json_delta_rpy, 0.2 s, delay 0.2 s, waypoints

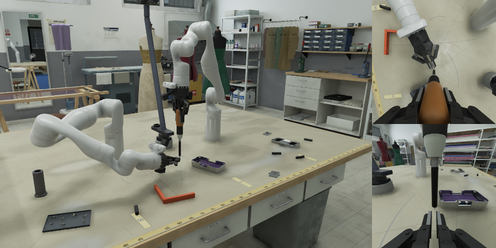R 332 -142 63, -29 92 -27, 95 30 0, 8. L 323 -109 264, 0 -5 -100, -99 11 0, 36. Camera 1424 -866 599, -78 56 -27, 58 81 0

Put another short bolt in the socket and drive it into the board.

{"right": {"position": {"x": 0.0, "y": -0.1, "z": 0.2}, "rotation": {"roll": -0.7, "pitch": -0.4, "yaw": -0.2}, "grip": 0.11}, "left": {"position": {"x": 6.2, "y": 69.7, "z": 4.3}, "rotation": {"roll": 0.0, "pitch": -0.1, "yaw": 15.6}, "grip": 0.24}}
